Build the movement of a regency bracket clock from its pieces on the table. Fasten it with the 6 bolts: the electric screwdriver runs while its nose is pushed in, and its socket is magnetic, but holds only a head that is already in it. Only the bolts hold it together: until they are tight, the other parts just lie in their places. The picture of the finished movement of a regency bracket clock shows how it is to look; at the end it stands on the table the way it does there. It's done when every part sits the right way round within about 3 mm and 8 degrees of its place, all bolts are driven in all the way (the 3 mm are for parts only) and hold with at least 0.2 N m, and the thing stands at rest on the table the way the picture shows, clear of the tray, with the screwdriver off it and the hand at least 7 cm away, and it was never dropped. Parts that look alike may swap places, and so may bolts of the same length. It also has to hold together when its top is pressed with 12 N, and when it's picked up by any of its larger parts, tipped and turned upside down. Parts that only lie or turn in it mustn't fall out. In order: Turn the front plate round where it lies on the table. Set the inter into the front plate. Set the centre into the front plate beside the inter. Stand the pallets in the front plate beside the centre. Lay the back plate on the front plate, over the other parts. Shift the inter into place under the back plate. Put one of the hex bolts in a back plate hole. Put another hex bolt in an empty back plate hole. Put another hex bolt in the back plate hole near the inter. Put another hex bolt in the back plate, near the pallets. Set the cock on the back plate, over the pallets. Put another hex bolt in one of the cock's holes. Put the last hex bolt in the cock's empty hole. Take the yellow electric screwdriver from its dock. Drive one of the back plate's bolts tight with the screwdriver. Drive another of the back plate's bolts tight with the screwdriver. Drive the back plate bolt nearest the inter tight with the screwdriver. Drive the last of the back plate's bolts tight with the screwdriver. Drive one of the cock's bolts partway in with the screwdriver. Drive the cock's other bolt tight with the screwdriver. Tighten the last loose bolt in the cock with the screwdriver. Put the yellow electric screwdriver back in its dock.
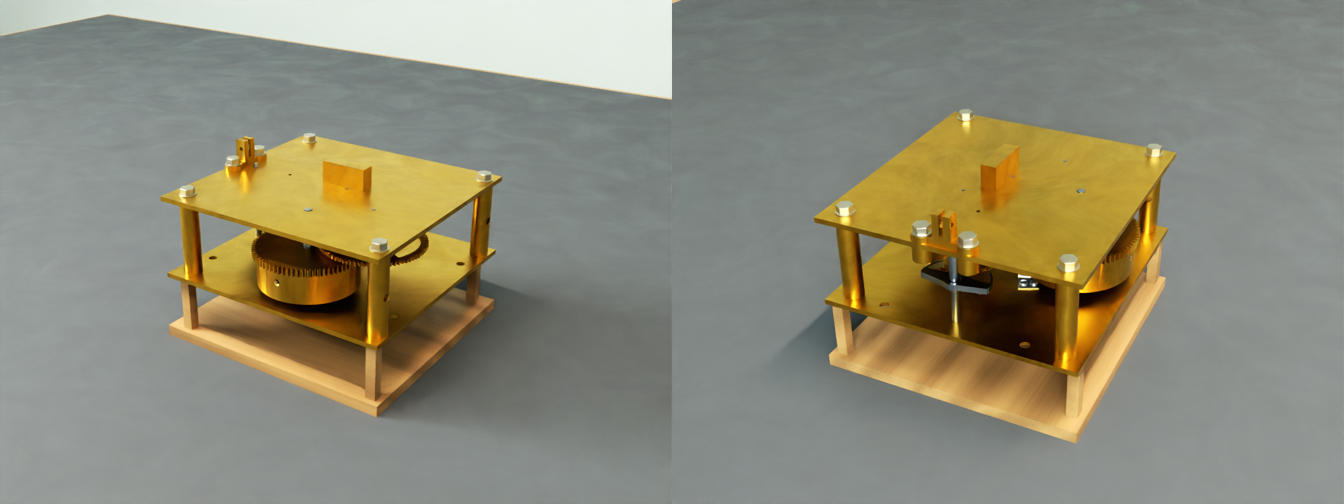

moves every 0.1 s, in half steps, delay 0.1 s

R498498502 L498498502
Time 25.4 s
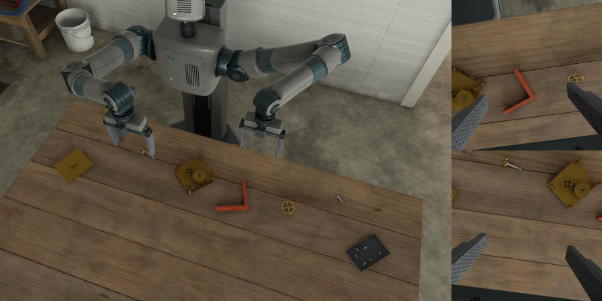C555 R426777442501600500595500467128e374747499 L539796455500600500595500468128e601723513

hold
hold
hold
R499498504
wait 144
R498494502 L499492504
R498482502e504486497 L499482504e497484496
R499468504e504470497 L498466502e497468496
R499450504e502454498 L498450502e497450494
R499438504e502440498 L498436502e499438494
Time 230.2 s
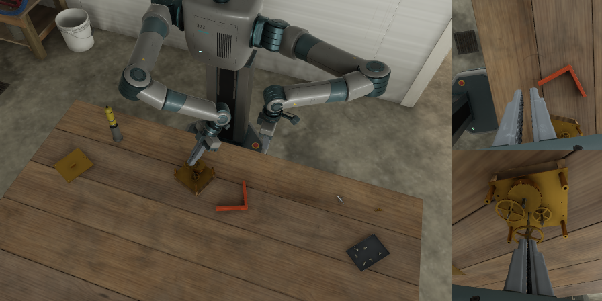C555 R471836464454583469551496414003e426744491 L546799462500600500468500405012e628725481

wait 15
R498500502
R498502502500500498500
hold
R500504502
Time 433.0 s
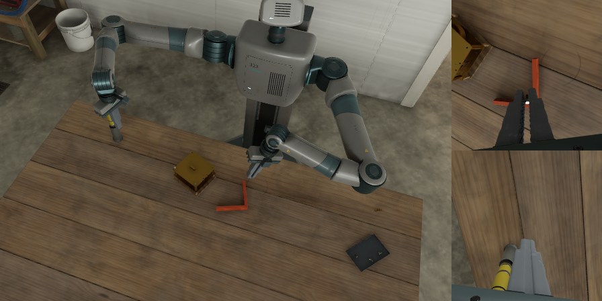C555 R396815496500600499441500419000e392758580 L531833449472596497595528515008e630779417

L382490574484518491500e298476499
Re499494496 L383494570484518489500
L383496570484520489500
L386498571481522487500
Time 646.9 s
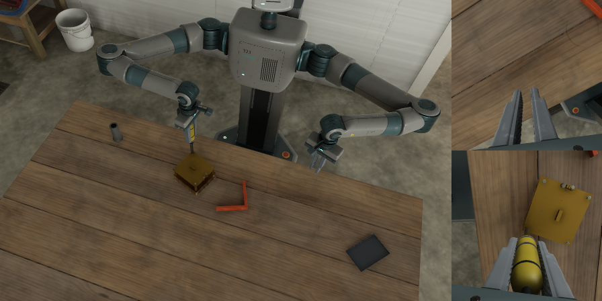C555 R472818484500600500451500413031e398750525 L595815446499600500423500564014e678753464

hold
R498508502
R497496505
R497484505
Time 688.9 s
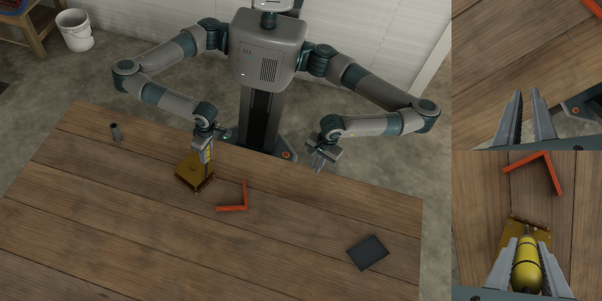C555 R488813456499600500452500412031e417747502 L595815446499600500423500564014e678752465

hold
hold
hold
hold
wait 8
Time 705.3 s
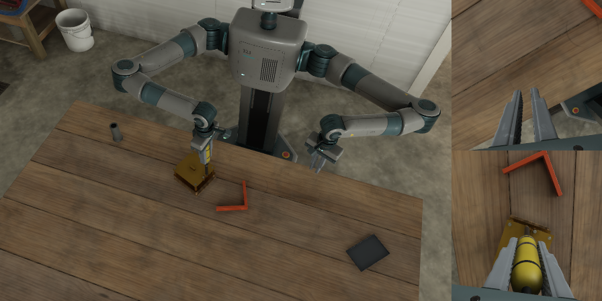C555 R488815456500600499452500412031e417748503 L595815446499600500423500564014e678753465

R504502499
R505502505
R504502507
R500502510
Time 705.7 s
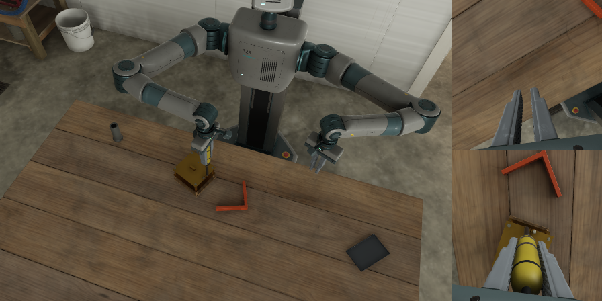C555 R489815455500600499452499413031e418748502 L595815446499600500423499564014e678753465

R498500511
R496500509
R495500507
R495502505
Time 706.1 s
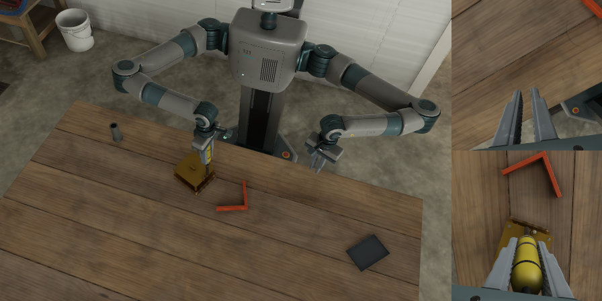C555 R489815456500600498452498412031e417747502 L595815446499600500423499564014e678753465

hold
hold
hold
hold
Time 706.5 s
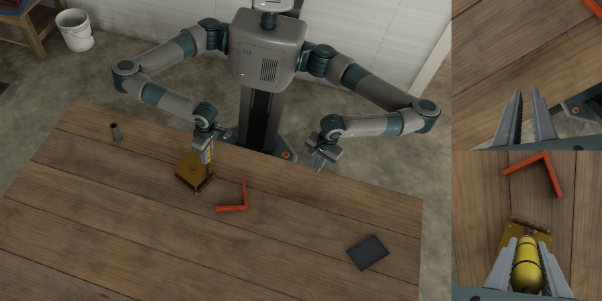C555 R489815456501600499452500412031e417748502 L595815446499600500423499564014e678753465

hold
hold
hold
hold
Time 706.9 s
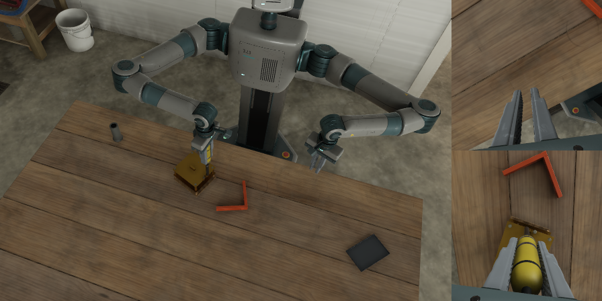C555 R489815456501600499452500412031e417748502 L595815446499600500423499564014e678753465

hold
hold
R496500503
R498500502
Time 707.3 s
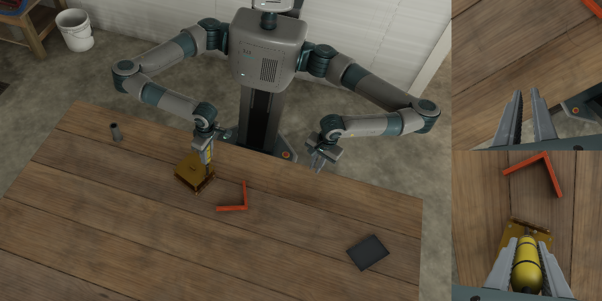C555 R489815456501600499452500412031e417748502 L595815446499600500423499564014e678753465

R499500506
hold
R496500509
R493500507
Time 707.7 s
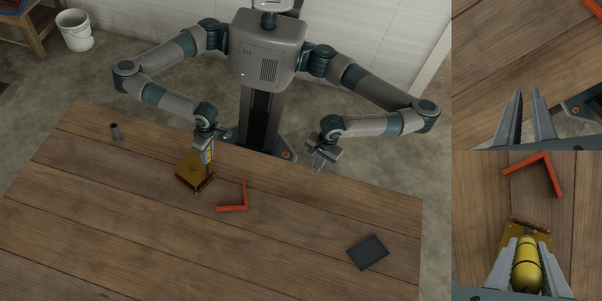C555 R489815456500600499452499412031e417748502 L595815446499600500423499564014e678753464

R491500506
R490502502
R492502500
R493502497
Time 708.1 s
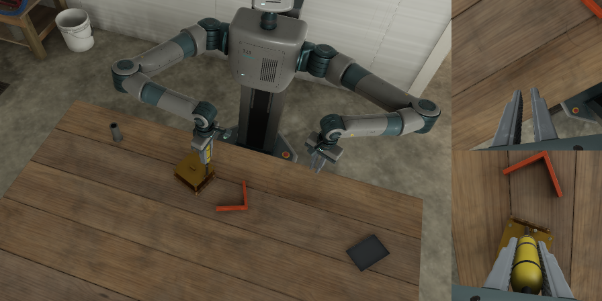C555 R488815456501600499452500412031e417748503 L595815446499600500423500564014e678753465

R497502496
R500502498
R502502502
R503502506
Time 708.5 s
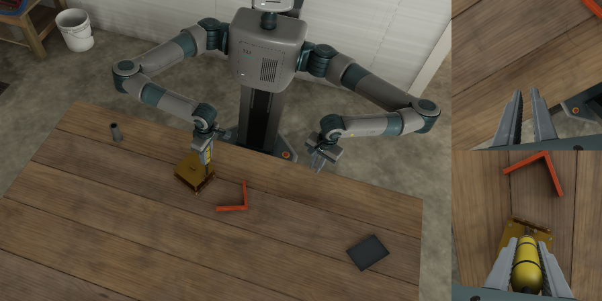C555 R489815456501600501452501412031e417748502 L595815446499600500423500564014e678753465

R500500508
R494500509
R489500508
R489500506
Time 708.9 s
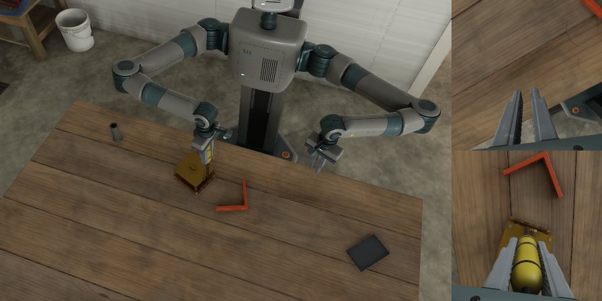C555 R489815456501600499452499412031e417748502 L595815446499600500423499564014e678753465

R490500502
hold
R496502499
R498502500
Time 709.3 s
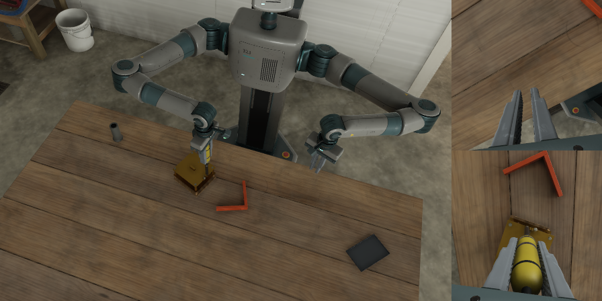C555 R488814456501600500452500412031e416748503 L595815446499600500423500564014e678753465

hold
hold
hold
hold
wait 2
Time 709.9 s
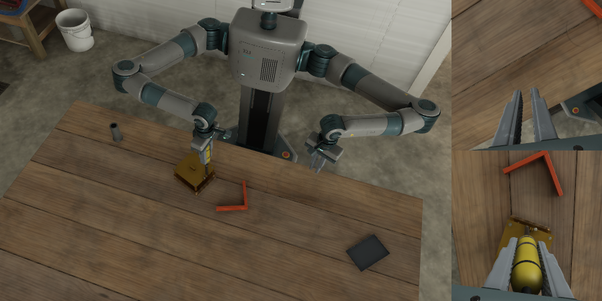C555 R488814456500600500452500412031e417748502 L595815446499600500423500564014e678753464

hold
R498502502
R498504502
R498508502
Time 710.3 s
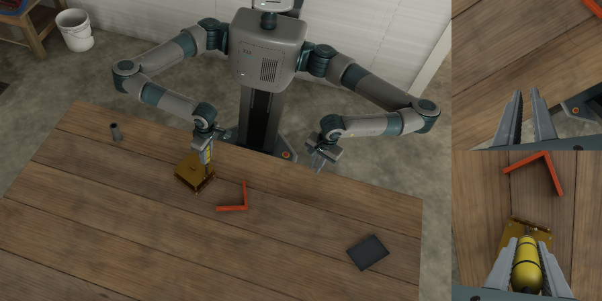C555 R488815456500600500452500412031e417748502 L595815446499600500423499564014e678753465

R496510503
R496512503
hold
hold
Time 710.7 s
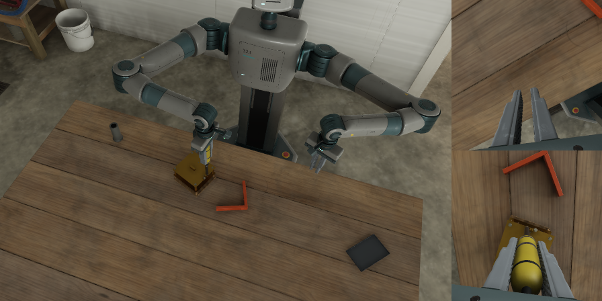C555 R488815456500600500452500412031e417748502 L595815446499600500423500564014e678753465

hold
hold
hold
hold
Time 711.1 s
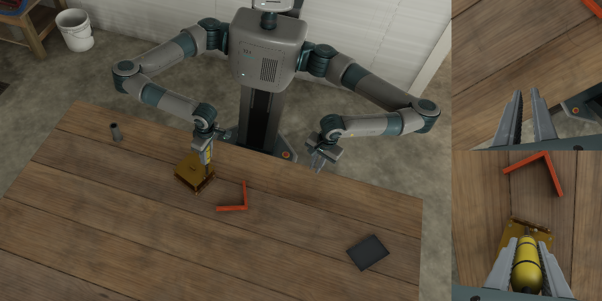C555 R488815456501600500452500412031e417748502 L595815446499600500423500564014e678753464

hold
hold
hold
hold
hold
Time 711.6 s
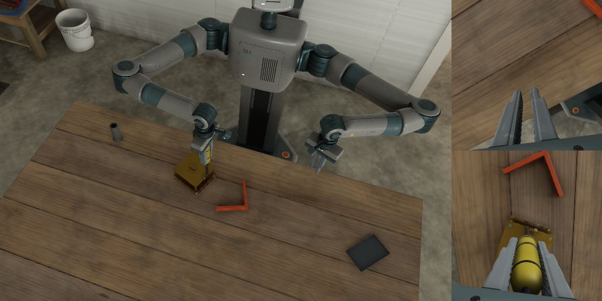C555 R488815456501600500452500412031e417748502 L595815446499600500423499564014e678753464

hold
hold
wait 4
R496506501
R496500501
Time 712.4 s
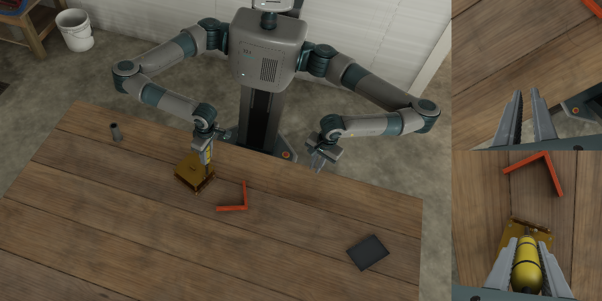C555 R488815456501600500452500412031e417748502 L595815446499600500423500564014e678753464

R496494501
R496490503
R496488503
R498490502
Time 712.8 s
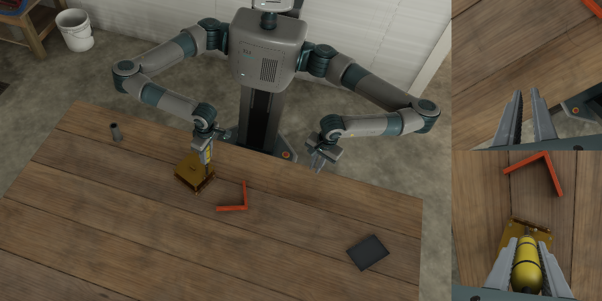C555 R488814456501600500452501412031e417748502 L595815446499600500423499564014e678753464

R500490502
hold
R501492504
hold
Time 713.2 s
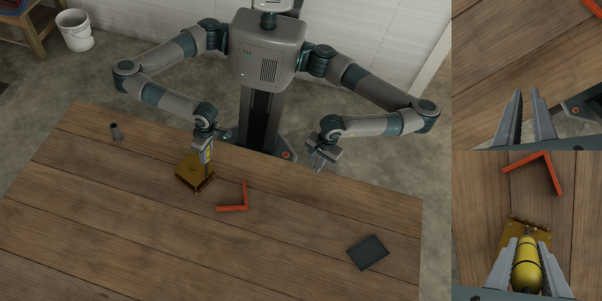C555 R488814456499600500452500412031e417747502 L595815446499600500423499564014e678753465

hold
hold
hold
hold
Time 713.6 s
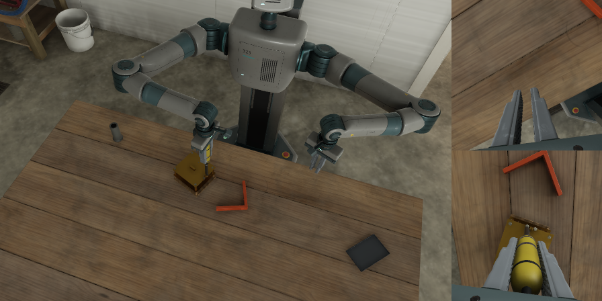C555 R488813456499600500452500412031e417747502 L595815446499600500423500564014e678753465

hold
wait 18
R498500502
R501502504
R501504504
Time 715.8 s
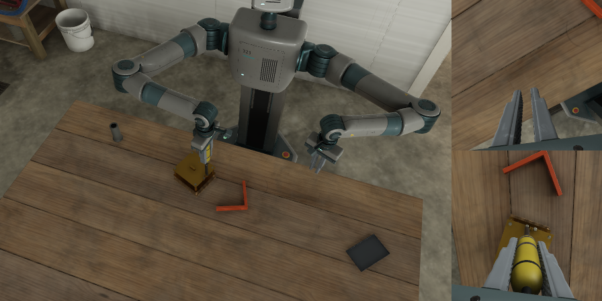C555 R488814456499600500452500412031e417747502 L595815446499600500423499564014e678753465

hold
R498502502
R498502502
hold
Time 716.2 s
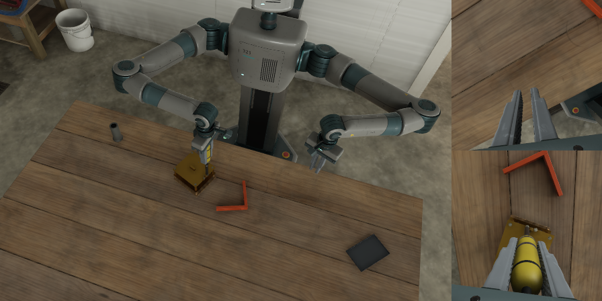C555 R489814456500600500452500412031e417748502 L595815446499600500423499564014e678753465

hold
hold
R497500505
hold
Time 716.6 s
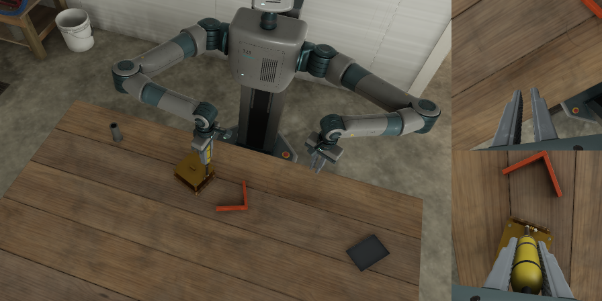C555 R489815456500600499452499412031e417748502 L595815446499600500423499564014e678753465

hold
hold
hold
hold
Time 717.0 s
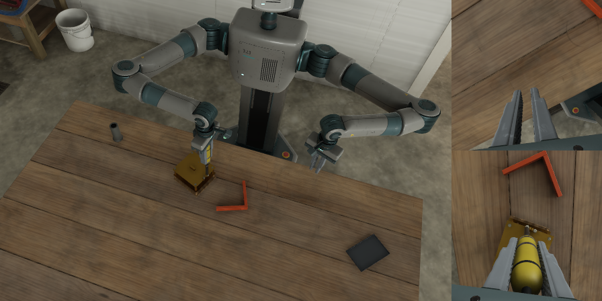C555 R489815456500600499452499412031e417748502 L595815446499600500423499564014e678753465

hold
R497502505
R497502507
hold
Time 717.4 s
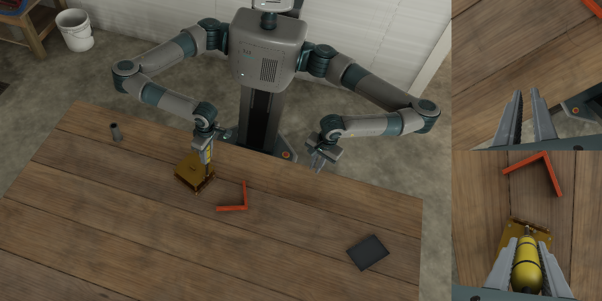C555 R489815456500600499452499412031e417748502 L595815446499600500423499564014e678753465

R495502505
R493500504
R494500501
R496500499
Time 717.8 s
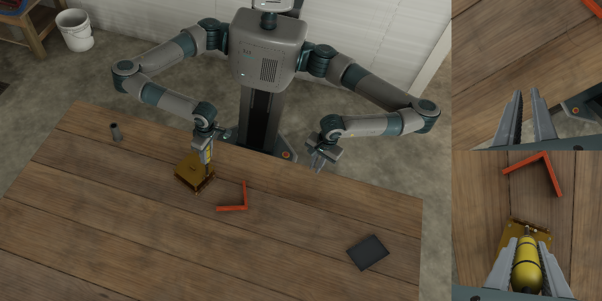C555 R488815456501600499452499412031e417748503 L595815446499600500423499564014e678753465

hold
R500502500
R503502504
hold
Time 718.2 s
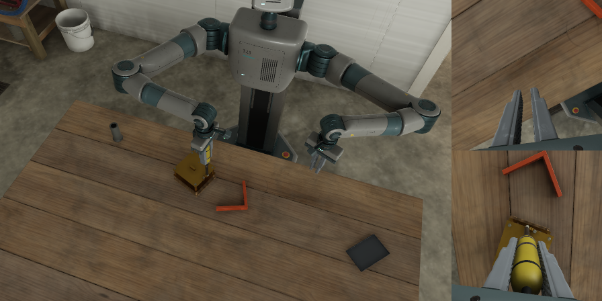C555 R488815456501600500452500412031e417748502 L595815446499600500423499564014e678753465

R499502506
R496500509
R492500510
R491500508
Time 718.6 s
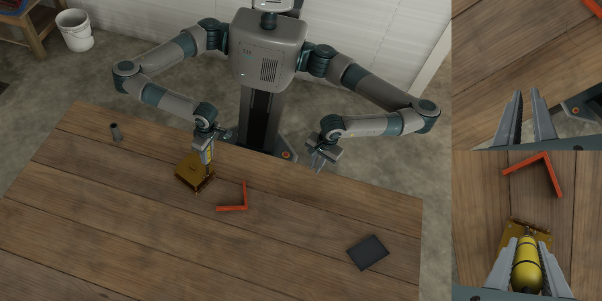C555 R489815456501600499452500412031e417748502 L595815446499600500423499564014e678753465

R491502504
R492502500
R495502497
hold
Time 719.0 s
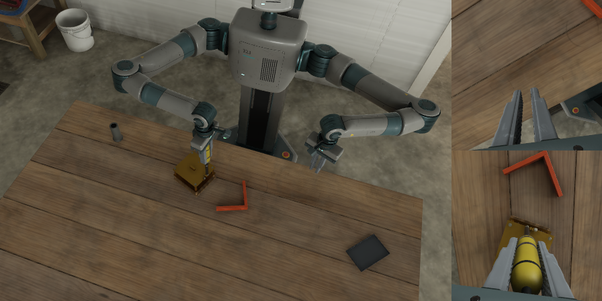C555 R488815456501600500452500412031e416748503 L595815446499600500423500564014e678753465

R502502500
R501502504
R499500506
R495500507
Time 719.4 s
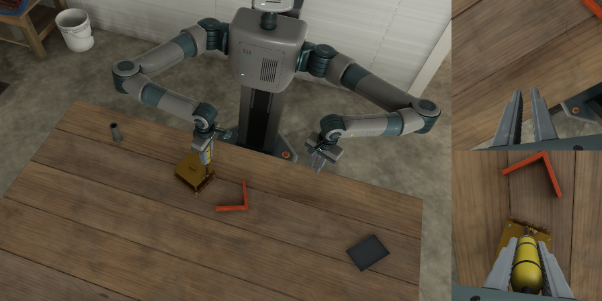C555 R489815455500600499452499413031e417748502 L595815446499600500423499564014e678753465

hold
hold
hold
hold
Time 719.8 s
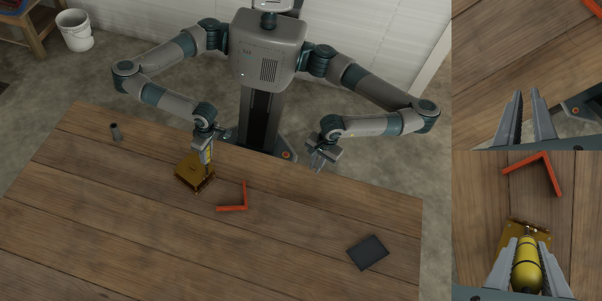C555 R488815456500600499452499412031e417748502 L595815446499600500423499564014e678753464

hold
hold
hold
hold
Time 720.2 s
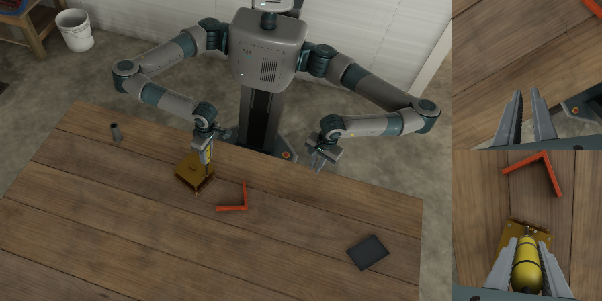C555 R488815456500600499452499412031e417748502 L595815446499600500423499564014e678753465

hold
hold
hold
R495502505
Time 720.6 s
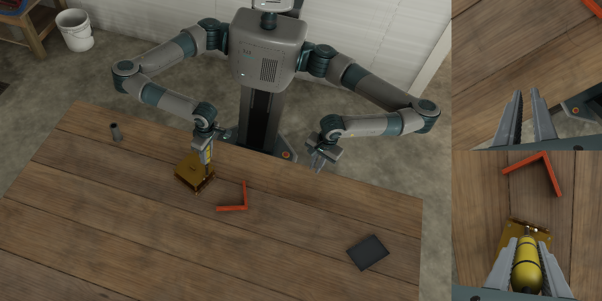C555 R488815456500600499452499412031e417748502 L595815446499600500423499564014e678753465

R494502503
R496502503
R498500502
R501500504
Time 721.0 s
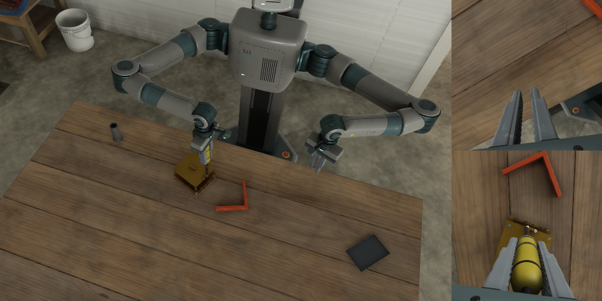C555 R488815456501600499452500412031e417748503 L595815446499600500423499564014e678753465

R501500506
R500500508
R496498509
R494498509
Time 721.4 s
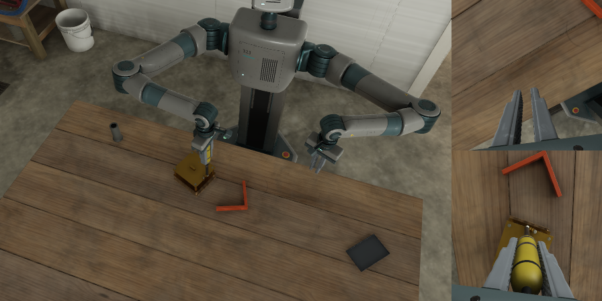C555 R489815456500600499452499412031e417748502 L595815446499600500423499564014e678753465

R493500505
R492500502
R496502499
R497502496
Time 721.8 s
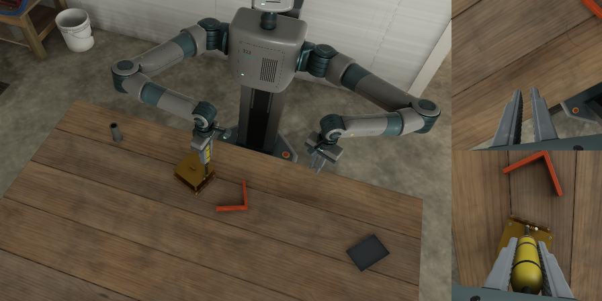C555 R488814456500600500452500412031e417748503 L595815446499600500423500564014e678753465

R501502496
R504502497e511494492
R505502503
R504500507
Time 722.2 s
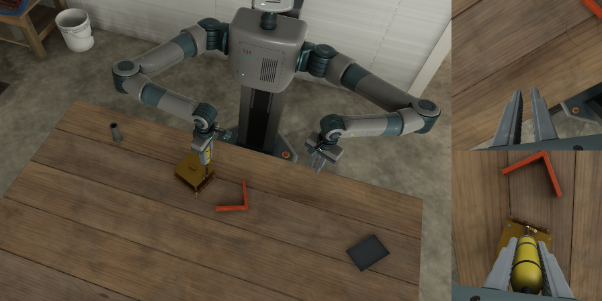C555 R489815455501600500452500412031e417748502 L595815446499600500423499564014e678753465

R500498510
R496498511
R495498507
R494498503
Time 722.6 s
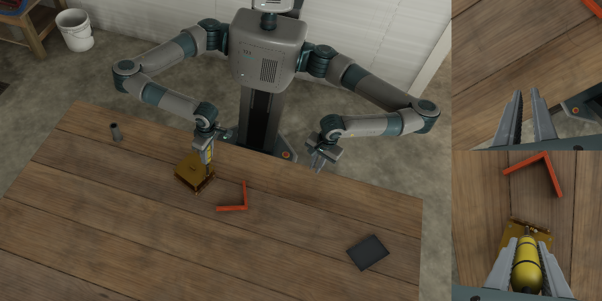C555 R489815456500600499452499412031e417747502 L595815446499600500423499564014e678753465

hold
R496500503
R496500503
hold
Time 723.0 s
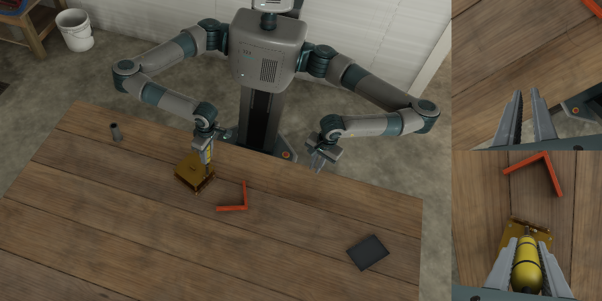C555 R489814456500600499452500412031e417747502 L595815446499600500423499564014e678753465

hold
hold
hold
hold
